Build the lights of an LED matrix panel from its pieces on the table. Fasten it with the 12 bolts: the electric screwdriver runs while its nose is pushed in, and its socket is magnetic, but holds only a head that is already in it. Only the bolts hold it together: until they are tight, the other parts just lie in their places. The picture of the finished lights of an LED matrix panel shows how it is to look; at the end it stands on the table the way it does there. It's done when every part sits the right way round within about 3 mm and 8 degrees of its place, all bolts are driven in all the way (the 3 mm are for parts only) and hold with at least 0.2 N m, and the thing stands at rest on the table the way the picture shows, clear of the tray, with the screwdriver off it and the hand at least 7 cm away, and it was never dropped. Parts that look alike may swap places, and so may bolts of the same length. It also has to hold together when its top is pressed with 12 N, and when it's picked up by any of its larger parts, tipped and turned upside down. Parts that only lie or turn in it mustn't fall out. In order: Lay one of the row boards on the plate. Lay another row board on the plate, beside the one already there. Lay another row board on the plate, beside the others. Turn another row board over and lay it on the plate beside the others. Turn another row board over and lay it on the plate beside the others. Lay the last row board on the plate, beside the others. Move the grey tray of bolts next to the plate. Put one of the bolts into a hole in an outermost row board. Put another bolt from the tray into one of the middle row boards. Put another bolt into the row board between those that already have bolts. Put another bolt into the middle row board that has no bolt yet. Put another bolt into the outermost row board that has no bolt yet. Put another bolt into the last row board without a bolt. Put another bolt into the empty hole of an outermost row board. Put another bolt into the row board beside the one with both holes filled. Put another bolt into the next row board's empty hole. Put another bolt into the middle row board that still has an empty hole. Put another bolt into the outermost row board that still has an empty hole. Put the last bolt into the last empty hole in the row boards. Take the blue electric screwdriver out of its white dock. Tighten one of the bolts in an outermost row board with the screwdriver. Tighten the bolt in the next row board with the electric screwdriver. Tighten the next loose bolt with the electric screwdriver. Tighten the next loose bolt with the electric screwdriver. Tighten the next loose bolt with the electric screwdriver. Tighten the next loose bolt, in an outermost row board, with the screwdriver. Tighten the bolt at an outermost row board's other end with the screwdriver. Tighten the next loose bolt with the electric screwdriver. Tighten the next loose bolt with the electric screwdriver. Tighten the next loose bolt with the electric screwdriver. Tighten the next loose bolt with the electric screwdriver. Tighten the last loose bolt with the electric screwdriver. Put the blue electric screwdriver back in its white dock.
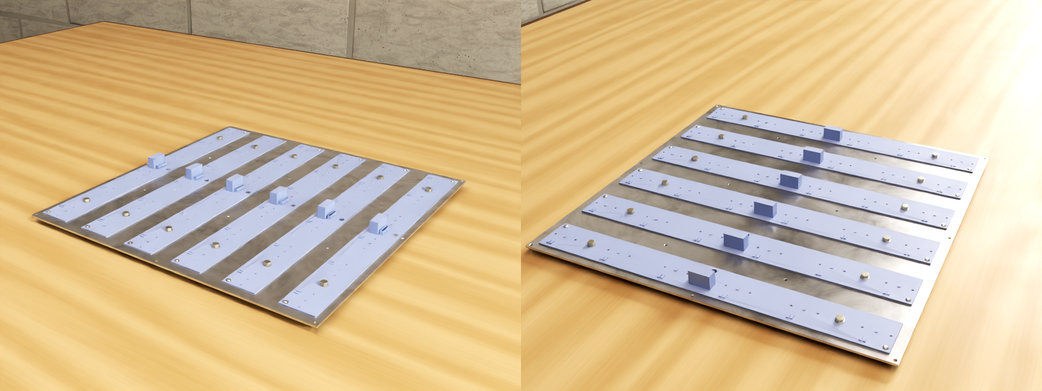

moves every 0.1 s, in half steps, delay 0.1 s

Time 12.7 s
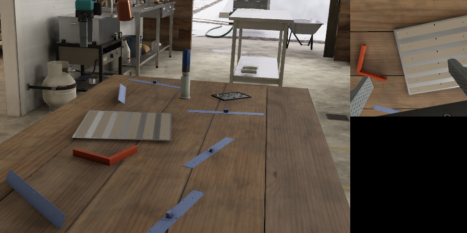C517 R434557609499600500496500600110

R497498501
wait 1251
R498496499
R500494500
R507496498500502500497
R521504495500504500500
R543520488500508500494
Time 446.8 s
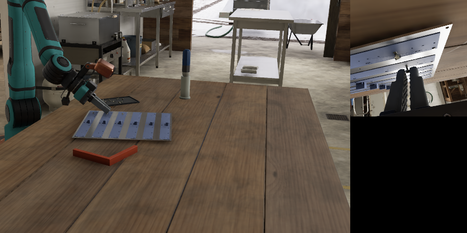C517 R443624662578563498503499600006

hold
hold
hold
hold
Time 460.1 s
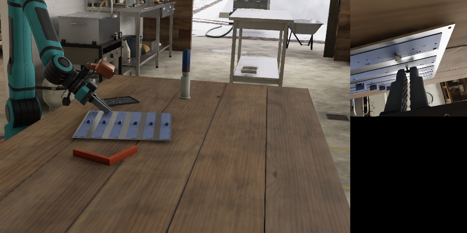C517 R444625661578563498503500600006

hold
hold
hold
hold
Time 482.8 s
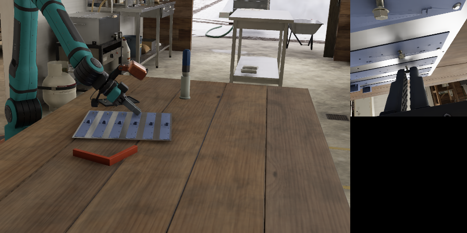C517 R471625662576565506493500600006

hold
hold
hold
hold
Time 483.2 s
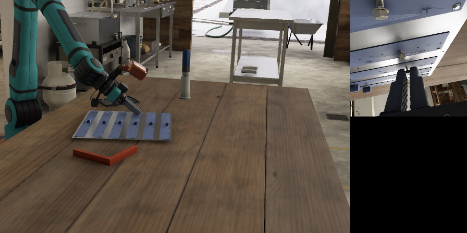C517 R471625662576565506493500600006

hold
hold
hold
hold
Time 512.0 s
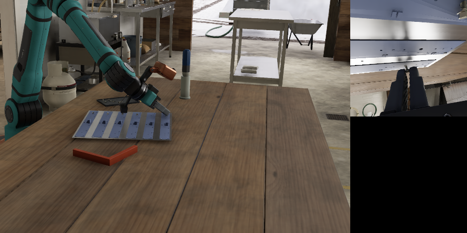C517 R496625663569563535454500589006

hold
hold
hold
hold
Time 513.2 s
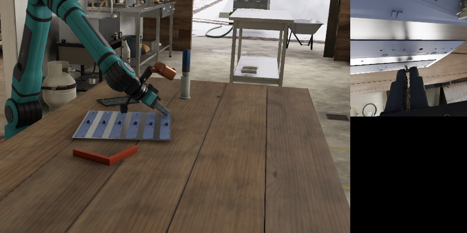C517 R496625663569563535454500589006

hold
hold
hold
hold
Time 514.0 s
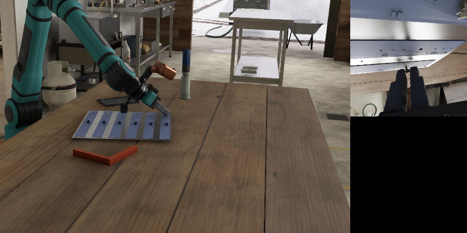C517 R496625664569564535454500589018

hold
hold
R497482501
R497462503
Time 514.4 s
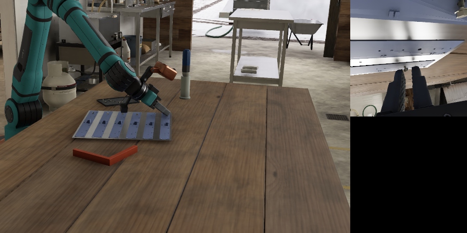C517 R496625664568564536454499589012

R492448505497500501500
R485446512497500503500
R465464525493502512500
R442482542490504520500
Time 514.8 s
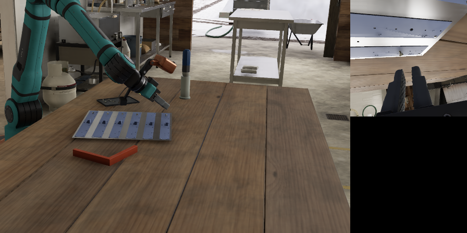C517 R495618665567565535454499589012

R420500560485506529500
R405506571482506536503
R395510576481508540500
R390508577480508542500
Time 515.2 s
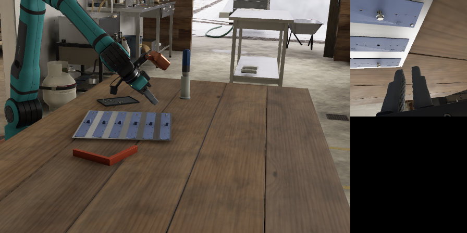C517 R483618674557577528457499590015

R389506576481508544496
R385504575481508544500
R385500579481508544500
R384498583481508544500
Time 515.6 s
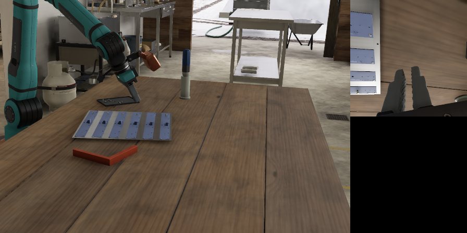C517 R465620686538591517462499592011

R385498585483506545500
R388500584483508545500
R396502574487508542500
R407508568488506538500
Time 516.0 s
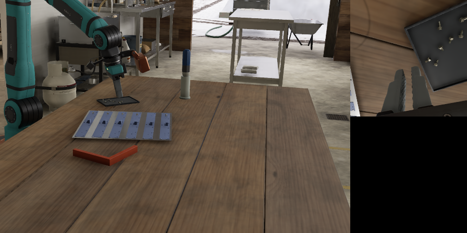C517 R446620699515599506465500594011

R430516551491504529500
R455526535495502519500
R475526521
R489522511
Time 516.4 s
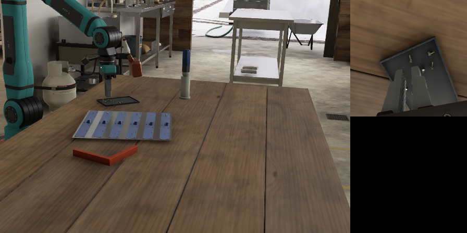C517 R436622707501600501468499595011

R495512507
R497506503
hold
hold
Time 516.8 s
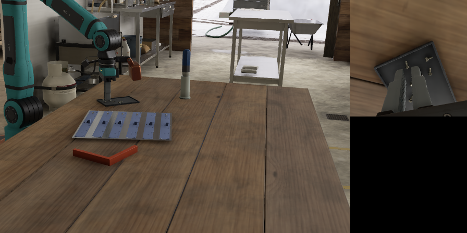C517 R435625708499600501468499595011

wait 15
R499498502498502499500
R498500499
R498502499
R500504500500502500500
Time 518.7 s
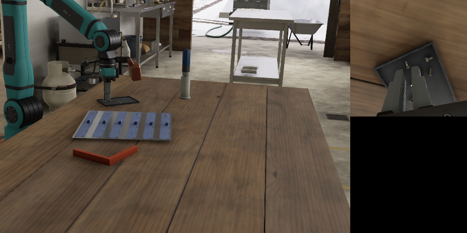C517 R435625708499600500469499595011

R499508502
R499512502500502500500
R499512502
R499512502
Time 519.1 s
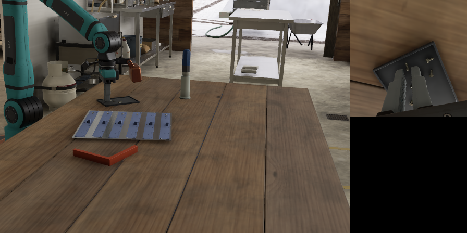C517 R435627708499600500469499595011

R499508502
R497506501
hold
hold
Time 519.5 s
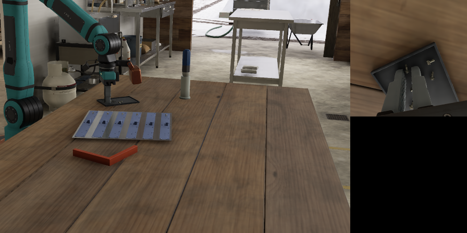C517 R435629708499600500470499595011

R498500499500500500490
hold
hold
hold
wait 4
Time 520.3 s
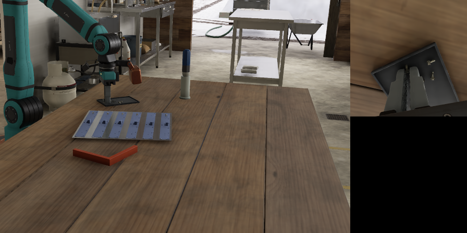C517 R435629708499600500470499595006

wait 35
R497498501
R497488501
R497474501
R497448501
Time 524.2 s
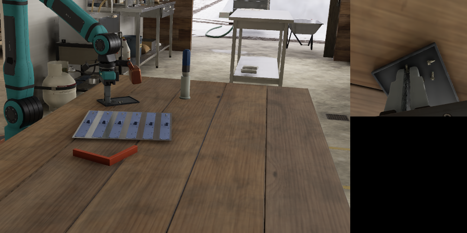C517 R435628708499600500470499595006

R502434501499500497500
R514442492500502494500
R530462477503504486500
R548482456509506476500
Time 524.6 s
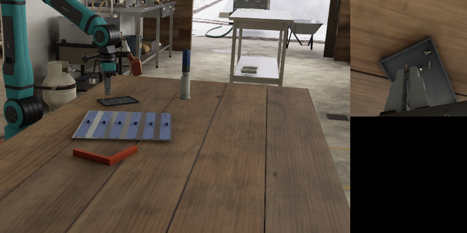C517 R436620707501600500470500595006

R565494439510506467500
R579498425511508459500
R588498419510510457500
R593496417510510455500
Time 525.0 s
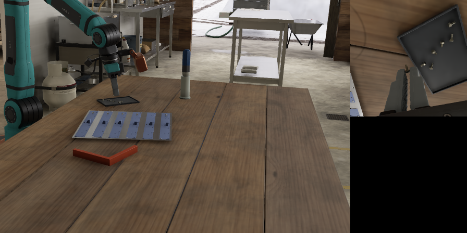C517 R447619698519598506474499596006

R593492415509512454500
R591492416509512454500
R587488415507512453500
R585488416507510452500
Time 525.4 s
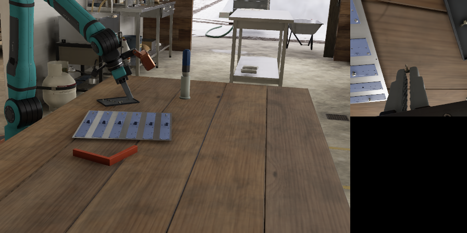C517 R462618684542590510480499598006

R583486416507510453500
R585486416507510453500
R582490422505510457500
R569502436503508463500
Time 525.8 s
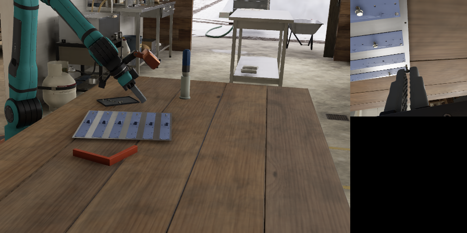C517 R476616671564576511485499599006

R550514450502508473500
R528528472500504483500
R513534488
R503528497
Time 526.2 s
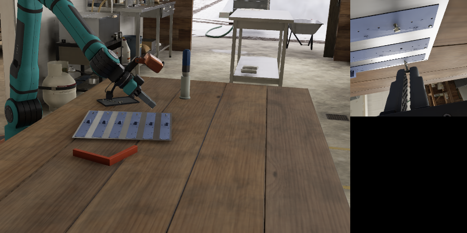C517 R485619663575566509488499599006

R498518499501500498500
R497508501
hold
hold
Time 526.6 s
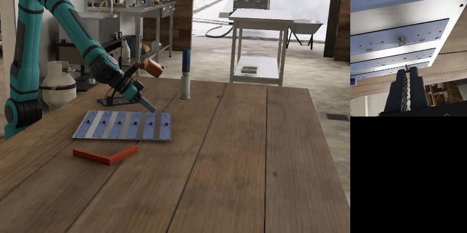C517 R485623662575565509488499599006

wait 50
R497498501
R497500503
R497504503
R495506502
R495506502
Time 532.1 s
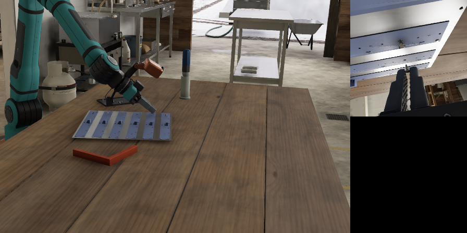C517 R485623662575565510488499599006

R495504502
R497504501
R497502501
hold
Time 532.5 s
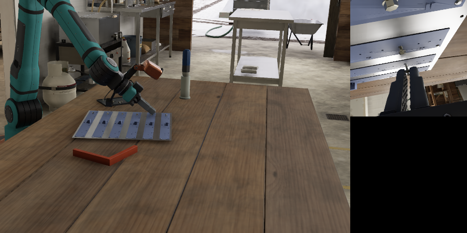C517 R484624663575565509488499599006

hold
hold
R497500501
R499500502
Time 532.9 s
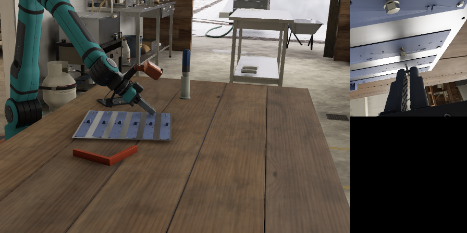C517 R484625663575565509488499599006

hold
hold
R499502502
R499500504
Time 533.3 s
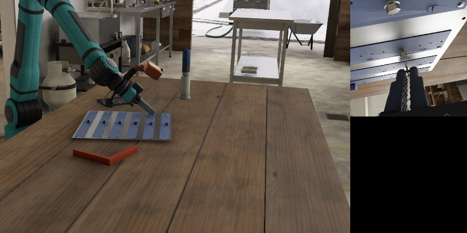C517 R484625662575565509488499599006

hold
hold
R499500504
hold
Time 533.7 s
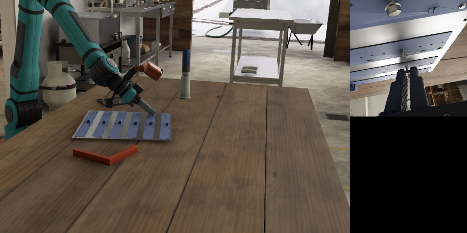C517 R484625662575565509488500599006

hold
hold
hold
hold
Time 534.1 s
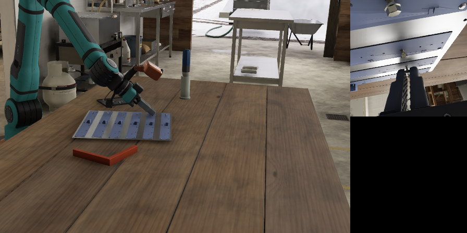C517 R484625662575565509488500599006

hold
hold
hold
hold
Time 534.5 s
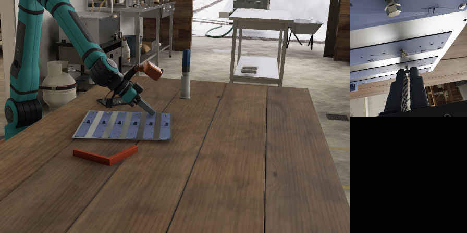C517 R484625662575565509488500599006

hold
hold
hold
hold
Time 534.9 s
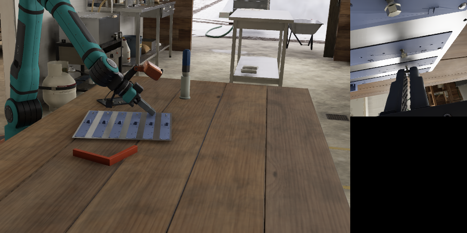C517 R484625662575565509488500599006

hold
hold
hold
hold
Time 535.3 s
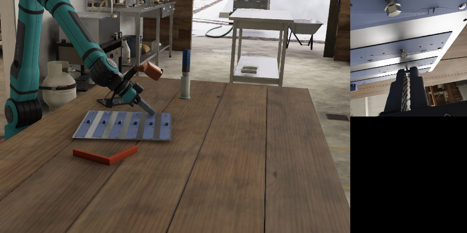C517 R484625662575565509488500599006

hold
hold
hold
hold
